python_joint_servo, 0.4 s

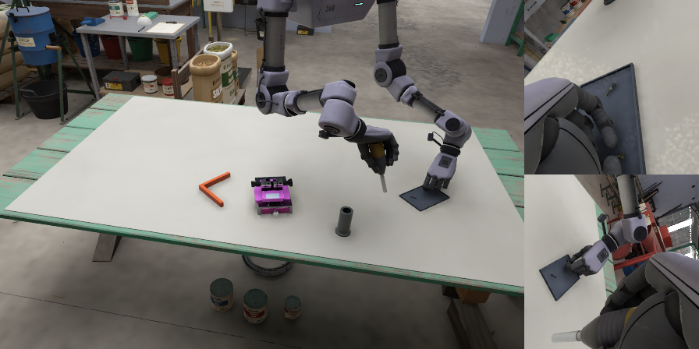R joints -1 6 118 55 -89 -92, 438 -142 238, 46 22 -86, -16 97 17, 26, tips 15 22 124, 22 64 125, 5 62 126, -12 56 122, -30 57 109. L joints 9 1 69 36 -70 -82, 431 188 7, -1 4 -100, -32 95 4, 1, tips 15 -35 108, 22 -58 109, 5 -43 74, -11 -40 66, -27 -38 59. Torso joints 605. Base. Camera 986 -924 827, -67 46 -58, 56 83 1
right.servo_j([-0.010, 0.100, 2.051, 0.958, -1.560, -1.602])
right.gripper.move(0.026)
right.move_thumb(0.015, 0.022, 0.124)
right.move_index(0.022, 0.064, 0.125)
right.move_middle(0.005, 0.062, 0.126)
right.move_ring(-0.012, 0.056, 0.122)
right.move_little(-0.030, 0.057, 0.109)
left.servo_j([0.161, 0.019, 1.209, 0.626, -1.223, -1.425])
left.gripper.move(0.001)
left.move_thumb(0.015, -0.035, 0.108)
left.move_index(0.022, -0.058, 0.109)
left.move_middle(0.005, -0.043, 0.074)
left.move_ring(-0.011, -0.040, 0.066)
left.move_little(-0.027, -0.038, 0.059)
torso.move(0.605)
base.move(0.000, 0.000, 0.000)

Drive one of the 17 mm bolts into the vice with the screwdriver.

right.servo_j([-0.009, 0.100, 2.053, 0.958, -1.562, -1.599])
right.gripper.move(0.011)
right.move_thumb(0.021, 0.061, 0.109)
right.move_index(0.020, 0.036, 0.113)
right.move_middle(0.005, 0.051, 0.122)
right.move_ring(-0.012, 0.055, 0.122)
left.servo_j([0.175, 0.022, 1.170, 0.636, -1.207, -1.446])
left.move_thumb(0.015, -0.035, 0.107)
